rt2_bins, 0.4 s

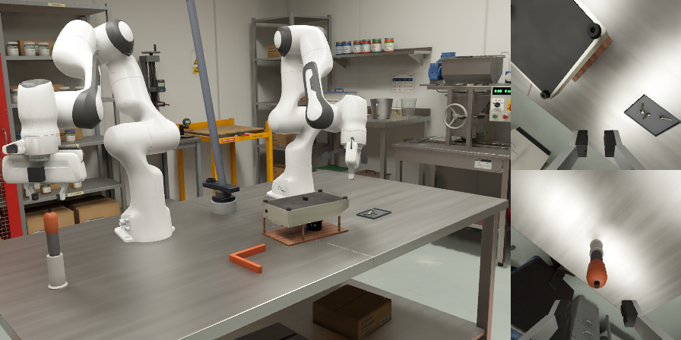R 258 -745 1006, 0 0 -100, 71 71 0, 55. L 447 229 929, 13 -24 -96, -56 78 -27, 18. Camera 1541 -1150 1297, -75 64 -19, 65 76 -3

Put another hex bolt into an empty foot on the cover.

0 128 128 128 128 128 128 79 128 165 111 120 157 214 199
